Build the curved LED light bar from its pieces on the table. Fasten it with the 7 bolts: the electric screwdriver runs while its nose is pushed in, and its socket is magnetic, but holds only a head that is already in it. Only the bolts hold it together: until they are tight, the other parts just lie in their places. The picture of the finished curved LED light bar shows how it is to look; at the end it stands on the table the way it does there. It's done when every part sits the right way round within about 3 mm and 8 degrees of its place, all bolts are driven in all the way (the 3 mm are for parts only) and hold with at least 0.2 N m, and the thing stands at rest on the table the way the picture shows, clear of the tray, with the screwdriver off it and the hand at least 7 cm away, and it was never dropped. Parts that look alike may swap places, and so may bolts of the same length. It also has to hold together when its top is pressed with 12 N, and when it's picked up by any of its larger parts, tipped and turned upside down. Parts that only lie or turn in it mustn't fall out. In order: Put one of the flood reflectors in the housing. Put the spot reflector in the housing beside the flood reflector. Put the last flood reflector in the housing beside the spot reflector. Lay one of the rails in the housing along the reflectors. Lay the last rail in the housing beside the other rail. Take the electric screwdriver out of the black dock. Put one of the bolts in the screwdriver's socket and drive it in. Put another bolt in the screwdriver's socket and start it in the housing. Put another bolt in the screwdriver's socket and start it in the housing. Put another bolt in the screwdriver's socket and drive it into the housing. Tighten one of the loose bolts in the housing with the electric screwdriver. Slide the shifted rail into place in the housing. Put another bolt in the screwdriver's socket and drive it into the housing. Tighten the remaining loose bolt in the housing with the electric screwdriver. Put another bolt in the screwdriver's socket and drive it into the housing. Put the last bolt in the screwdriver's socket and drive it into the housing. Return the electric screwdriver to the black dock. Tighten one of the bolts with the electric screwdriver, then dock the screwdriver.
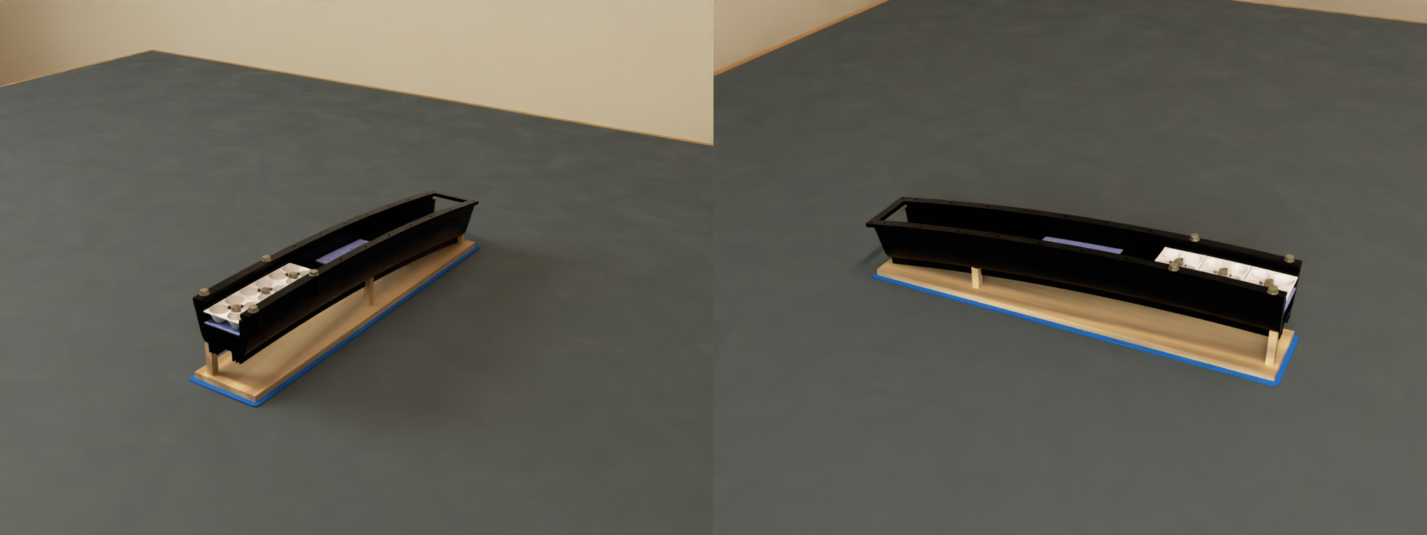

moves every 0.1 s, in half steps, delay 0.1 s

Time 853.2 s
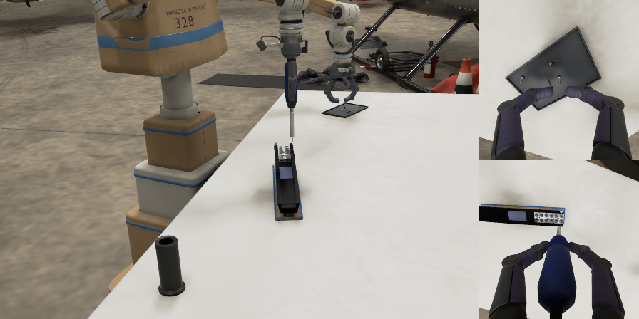C521 R528580586498600495504505600026t500478646i500520646e475496587 L582624707501600500404500472016t500517630i500484631e551536746

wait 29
Rt500517493
hold
hold
R495498502t500517494
R493500506
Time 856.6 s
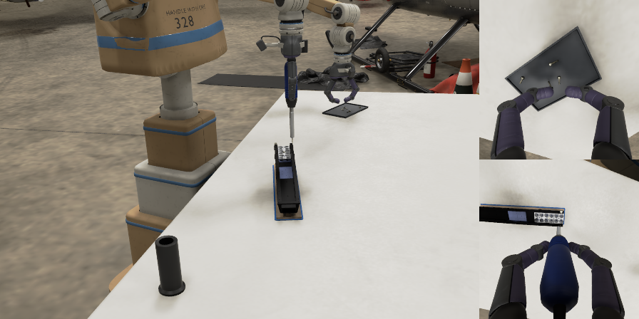C521 R528580586498600495504505600026t500478646i500521646e475496587 L582624707501600500404501472016t500517630i500484631e551536746

hold
R495498502
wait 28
Rt500516494
hold
hold
hold
hold
R494498504
hold
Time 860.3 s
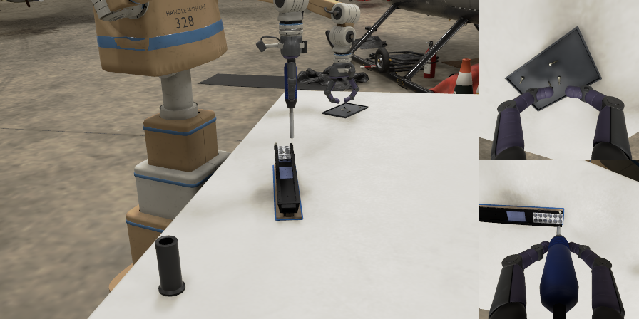C521 R528580587498600495504505600026t500478646i500521646e475496587 L582624707501600500404501472016t500517630i500484631e551536746

hold
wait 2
R496498498
R496500498
R496500500
R496500500
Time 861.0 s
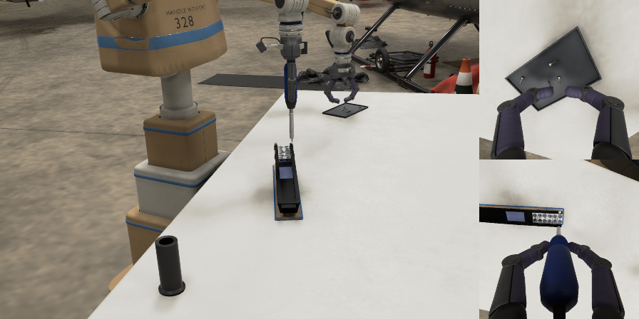C521 R528581587498600495504505600026t500478646i500521646e475496587 L582624707501600500404501472016t500517630i500484631e551536746

hold
R496498500i500477490
R494500499
hold
R496496500
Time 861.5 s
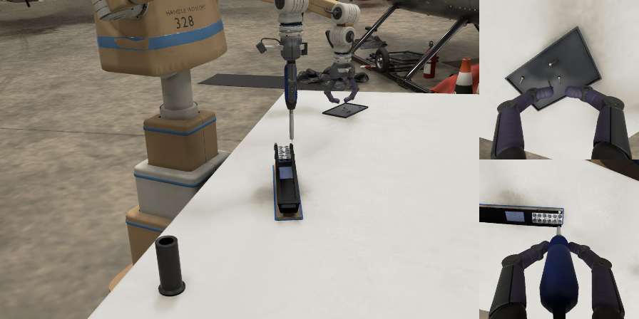C521 R528582588498600495504505600026t500478646i500521646e475496587 L582624707501600500404501472016t500517630i500484631e551536746

hold
hold
hold
hold
hold
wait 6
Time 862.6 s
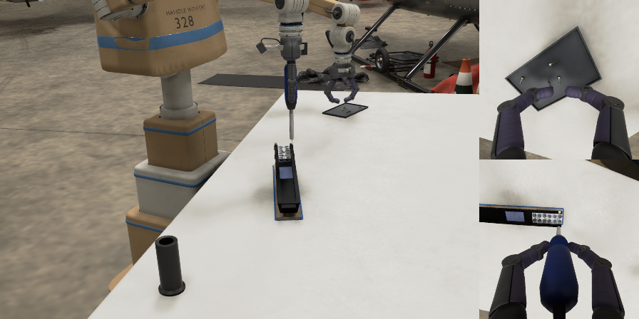C521 R528581588498600495504505600026t500478646i500520646e475496587 L582624707501600500404501472016t500517630i500484631e551536746

hold
hold
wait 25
R494496499
R494494499
hold
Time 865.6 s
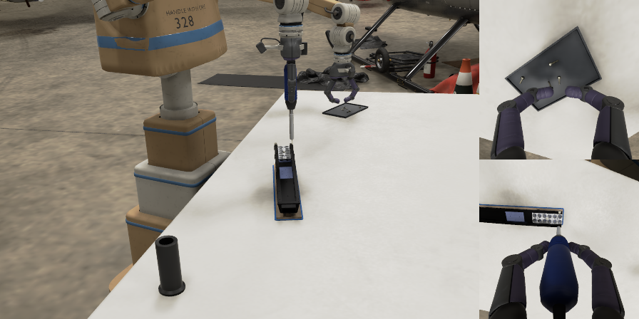C521 R527581588498600495504505600026t500478646i500520646e475496587 L582624707501600500404501472016t500517630i500484631e551536746

hold
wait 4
R494498499
hold
R494500499
R496500500
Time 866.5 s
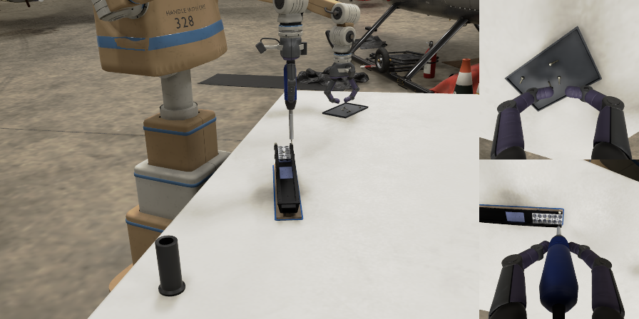C521 R527581588498600495504505600026t500478646i500520646e475496586 L582624707501600500404501472016t500517630i500484631e551536746

R496500500
R496500500
R496500500
R496500500
hold
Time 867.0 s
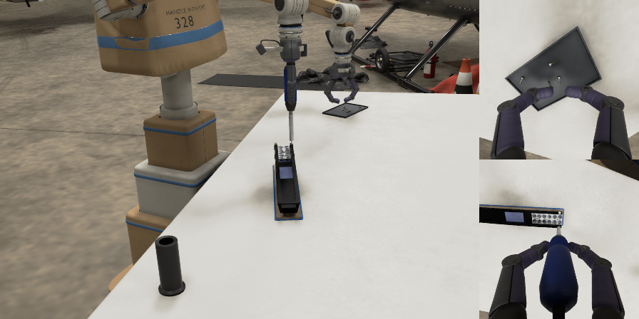C521 R527583588498600495504505600026t500478646i500520646e475497586 L582624707501600500404501472016t500517630i500484631e551536746

R496498500
R496500500
hold
R496500500
R496500500
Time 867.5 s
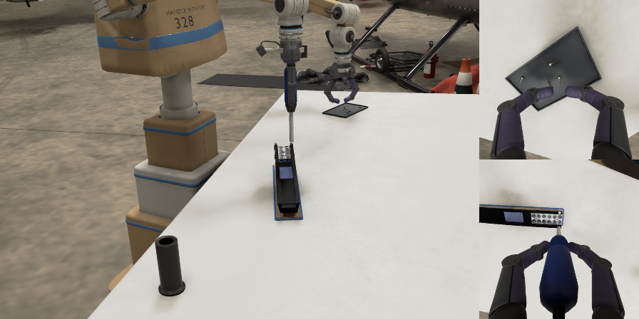C521 R527583588498600495504505600026t500478646i500520646e476498586 L582624707501600500404501472016t500517630i500484631e551536746

hold
R496496500
hold
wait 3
R494496499i500476490
hold
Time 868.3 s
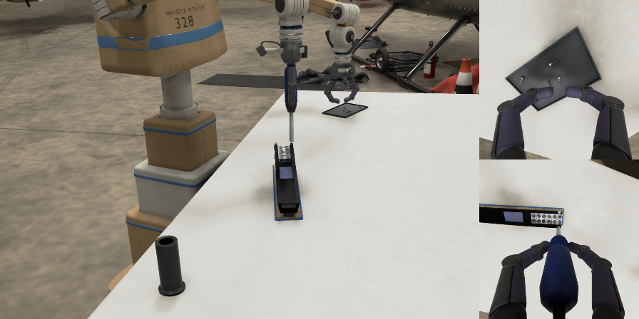C521 R528583588498600495504505600026t500478646i500520646e476498587 L582624707501600500404501472016t500517630i500484631e551536746

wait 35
Rt500516495
hold
hold
Rt500516494
hold
hold
hold
hold
hold
hold
hold
hold
hold
hold
hold
hold
hold
hold
R496494500
hold
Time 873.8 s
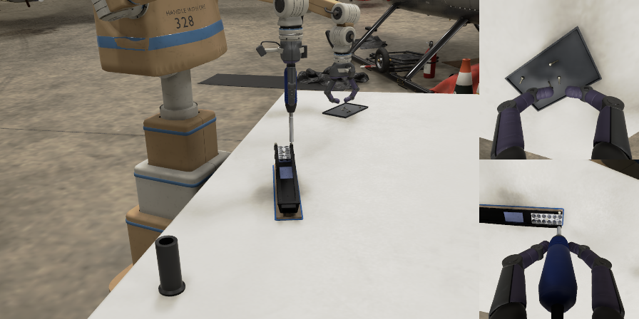C521 R527583588498600495504505600026t500478646i500520646e476498586 L582624707501600500404501472016t500517630i500484631e551536746

R494492499
hold
hold
hold
R494498499
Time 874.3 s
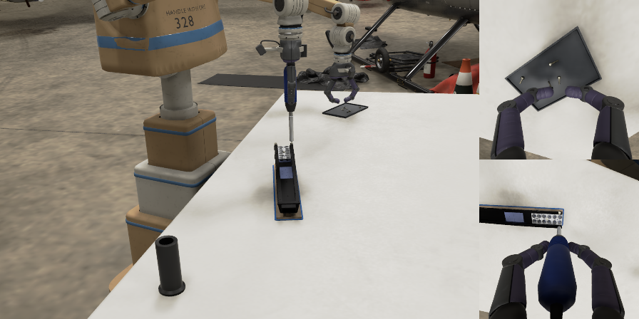C521 R527583588498600495504505600026t500478646i500520646e475497586 L582624707501600500404501472016t500517630i500484631e551536746

R494500499
R496500500
hold
R496500500
hold
R496496500
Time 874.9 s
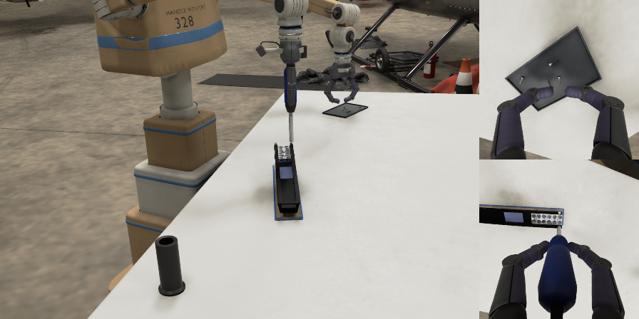C521 R527583588498600495504505600026t500478646i500520646e475498586 L582624707501600500404501472016t500517630i500484631e551536746

hold
hold
hold
hold
hold
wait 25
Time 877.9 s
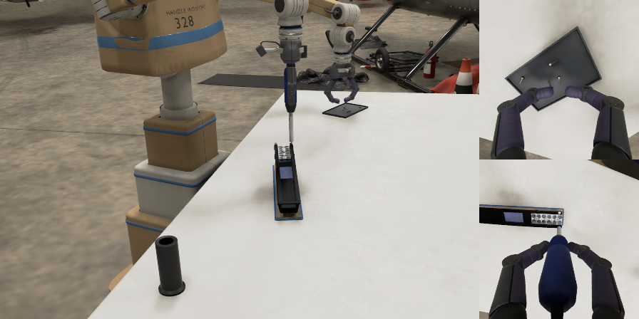C521 R527583588498600495504505600026t500478646i500520646e475498586 L582624707501600500404501472016t500517630i500484631e551536746

hold
hold
hold
hold
hold
R495494498
R495492498
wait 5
R496498498
hold
R496500500
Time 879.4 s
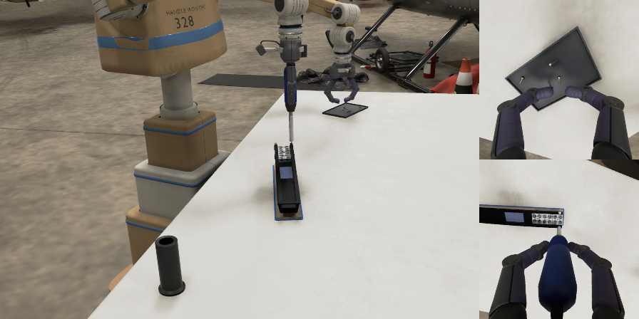C521 R527583587498600495504505600026t500478646i500520646e475497586 L582624707501600500404501472016t500517630i500484631e551536746

hold
R495500502
hold
R494500499
R495496498
hold
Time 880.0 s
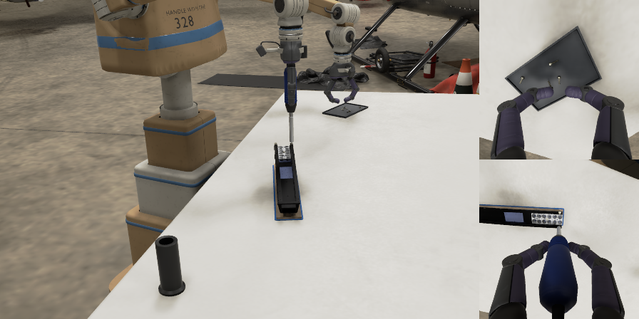C521 R527583587498600495504505600026t500478646i500520646e475498586 L582624707501600500404501472016t500517630i500484631e551536746

R496496500
hold
hold
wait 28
R494494499
hold
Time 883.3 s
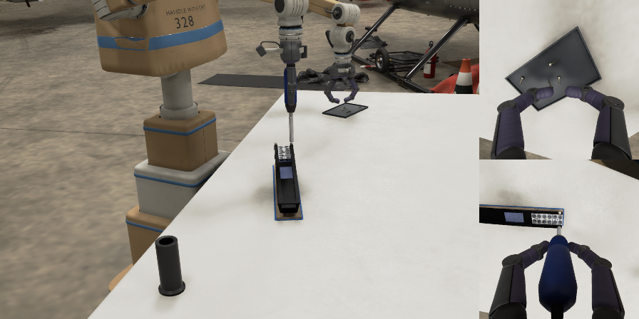C521 R527583587498600495504505600026t500478646i500520646e475498586 L582624707501600500404501472016t500517630i500484631e551536746

hold
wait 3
R494498499
hold
R494500499
hold
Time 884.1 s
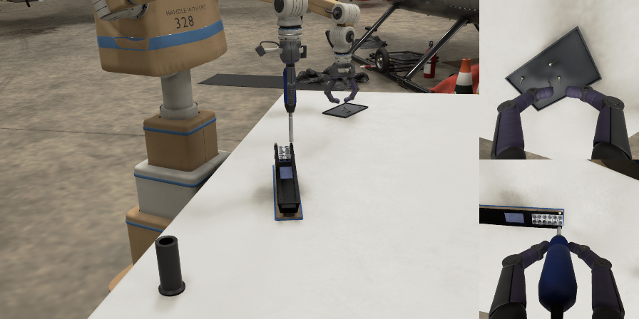C521 R527583587498600495504505600026t500478646i500520646e475497586 L582624707501600500404501472016t500517630i500484631e551536746

R496496500
hold
hold
hold
hold
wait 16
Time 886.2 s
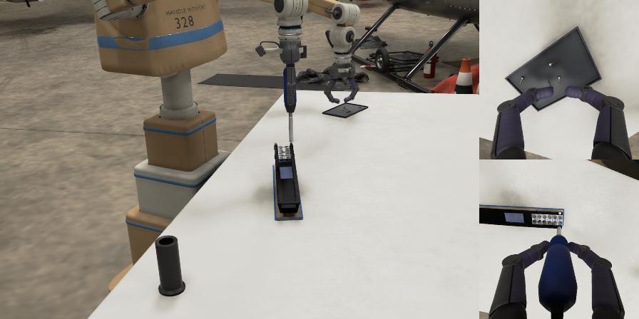C521 R527583587498600495504505600026t500478646i500520646e475497586 L582624707501600500404501472016t500517630i500484631e551536746

hold
hold
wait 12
R496494500
hold
R493494501
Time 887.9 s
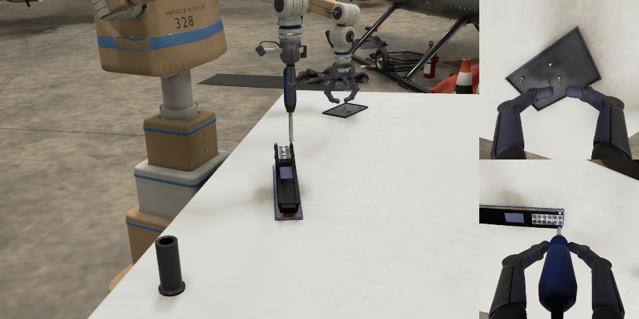C521 R527583587498600495504505600026t500478646i500520646e475497586 L582624707501600500404501472016t500517630i500484631e551536746

R491494500
hold
hold
hold
R497498501
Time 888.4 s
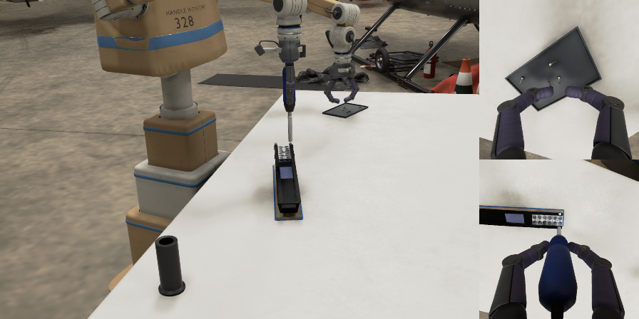C521 R527583587498600495504505600026t500478646i500520646e475497585 L582624707501600500404501472016t500517630i500484631e551536746

hold
R496500500
R494500499
R494500499
R496496500
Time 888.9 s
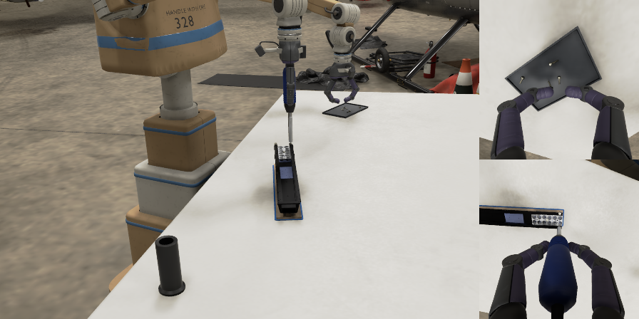C521 R527583587498600495504505600026t500478646i500520646e475497585 L582624707501600500404501472016t500517630i500484631e551536746

hold
hold
hold
hold
hold
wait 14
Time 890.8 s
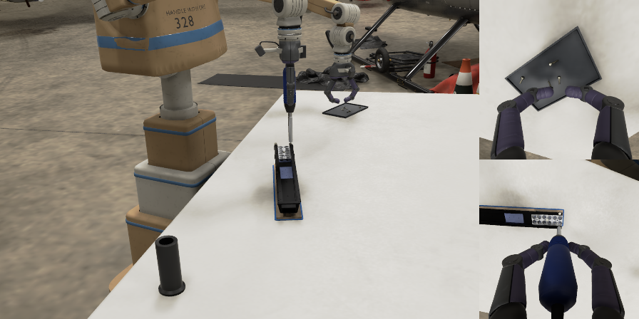C521 R527583587498600495504505600026t500478646i500520646e475497585 L582624707501600500404501472016t500517630i500484631e551536746

hold
hold
hold
hold
hold
hold
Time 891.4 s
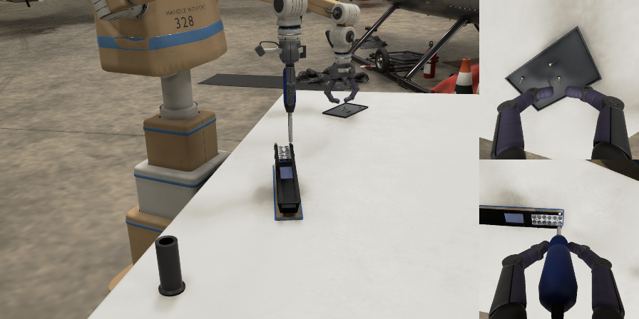C521 R527583587498600495504505600026t500478646i500520646e475497585 L582624707501600500404501472016t500517630i500484631e551536746

hold
hold
hold
hold
hold
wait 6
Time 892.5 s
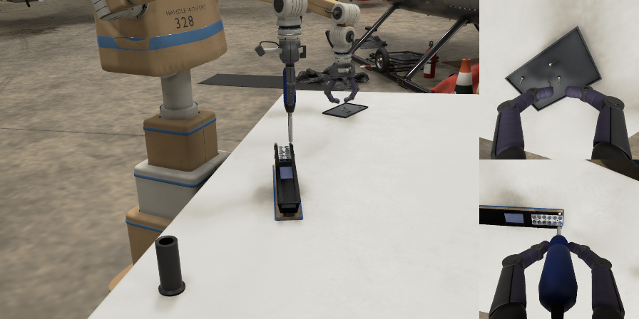C521 R527583587498600495504505600026t500478646i500520646e475497585 L582624707501600500404501472016t500517630i500484631e551536746

hold
hold
hold
hold
hold
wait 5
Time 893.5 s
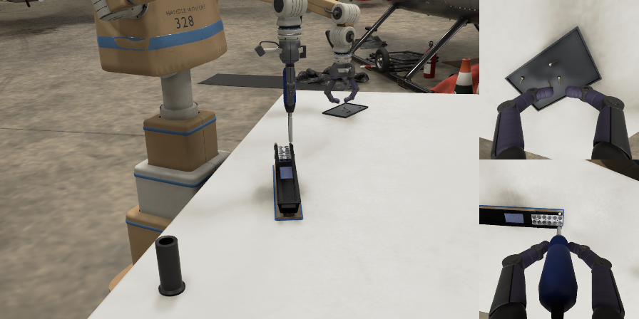C521 R527583587498600495504505600026t500478646i500520646e475497585 L582624707501600500404501472016t500517630i500484631e551536746

hold
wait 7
R494494499
hold
R497494501
R501494503
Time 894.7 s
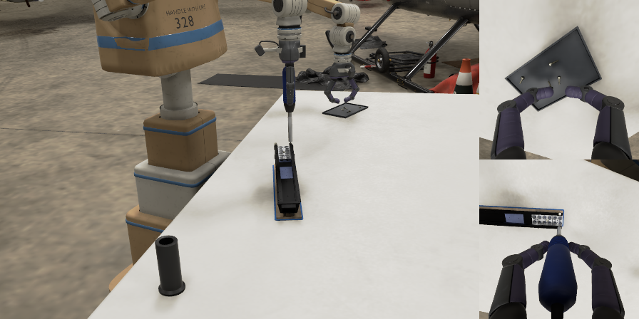C521 R527583587498600495504505600026t500478646i500520646e475497585 L582624707501600500404501472016t500517630i500484631e551536746

hold
R498496499
R496498498
hold
R496500500
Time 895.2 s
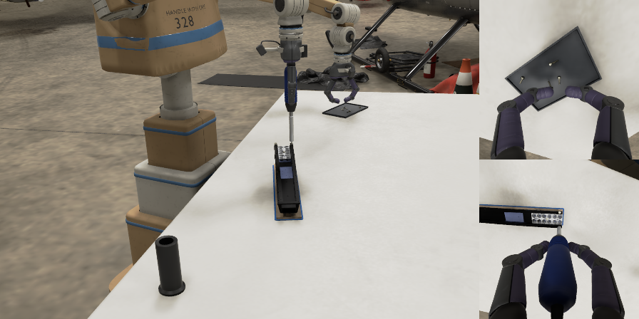C521 R527583588498600495504505600026t500478646i500520646e476497586 L582624707501600500404501472016t500517630i500484631e551536746

hold
R495500502
R495500502
R496496500
hold
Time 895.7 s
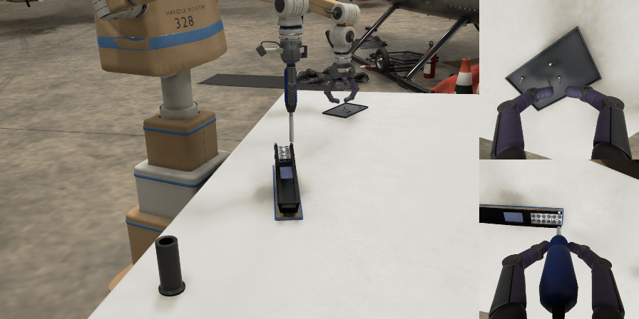C521 R528583588498600495504505600026t500478646i500520646e476498586 L582624707501600500404501472016t500517630i500484631e551536746

hold
hold
hold
hold
hold
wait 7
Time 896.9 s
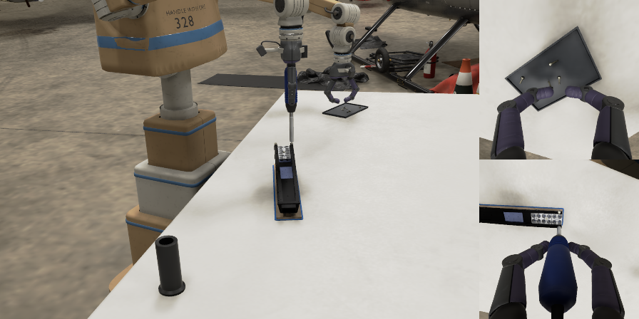C521 R528583588498600495504505600026t500478646i500520646e476498587 L582624707501600500404501472016t500517630i500484631e551536746

hold
hold
hold
hold
hold
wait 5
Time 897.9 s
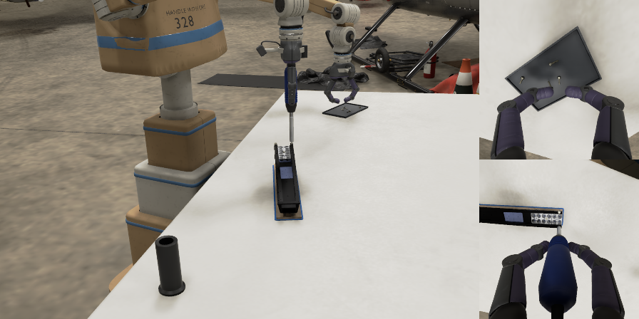C521 R528583588498600495504505600026t500478646i500520646e476498587 L582624707501600500404501472016t500517630i500484631e551536746

hold
hold
hold
hold
hold
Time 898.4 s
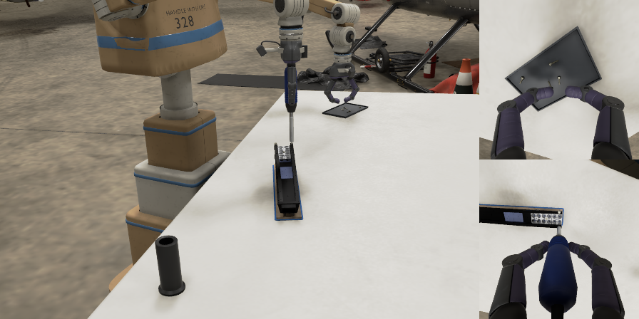C521 R528583588498600495504505600026t500478646i500520646e476498587 L582624707501600500404501472016t500517630i500484631e551536746

hold
hold
hold
hold
hold
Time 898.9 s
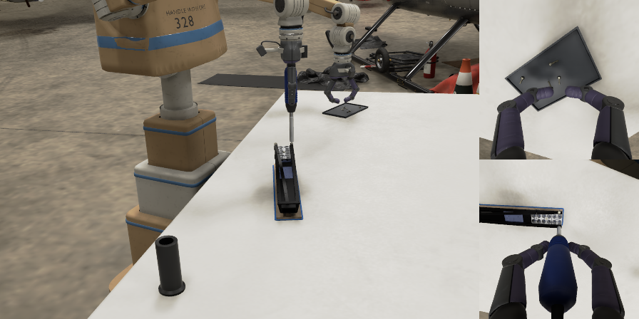C521 R528583588498600495504505600026t500478646i500520646e476498587 L582624707501600500404501472016t500517630i500484631e551536746

hold
R494494499
hold
R494494499
hold
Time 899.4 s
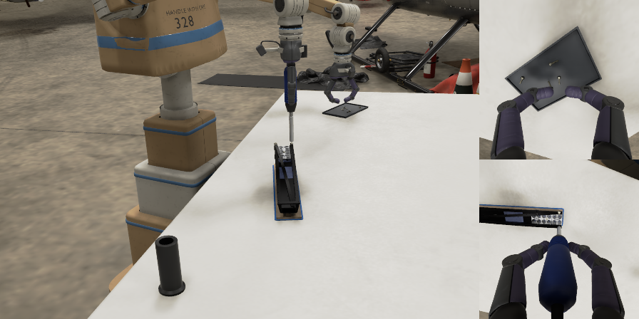C521 R527583588498600495504505600026t500478646i500520646e476498586 L582624707501600500404501472016t500517630i500484631e551536746

hold
R494496499
hold
R494498499
R496500500
R496500500
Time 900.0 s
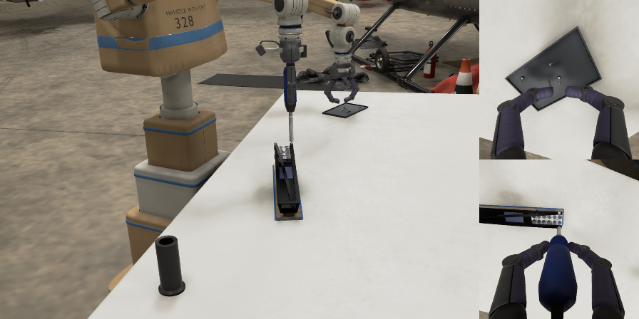C521 R527583588498600495504505600026t500478646i500520646e475497586 L582624707501600500404501472016t500517630i500484631e551536746

R496500500
hold
R496496500
hold
hold
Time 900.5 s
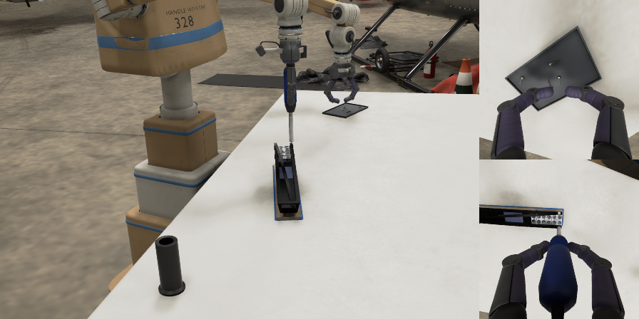C521 R527583588498600495504505600026t500478646i500520646e475498586 L582624707501600500404501472016t500517630i500484631e551536746

hold
R494496499
hold
hold
hold
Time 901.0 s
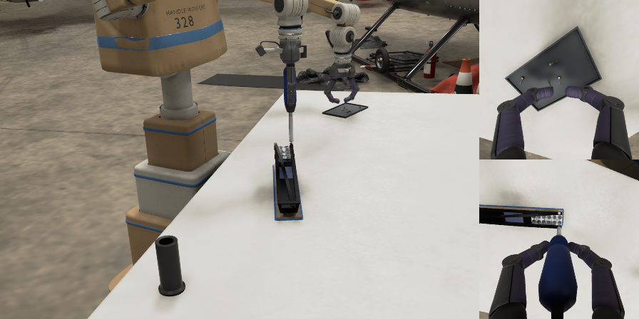C521 R527583588498600495504505600026t500478646i500520646e475498586 L582624707501600500404501472016t500517630i500484631e551536746

hold
hold
hold
hold
hold
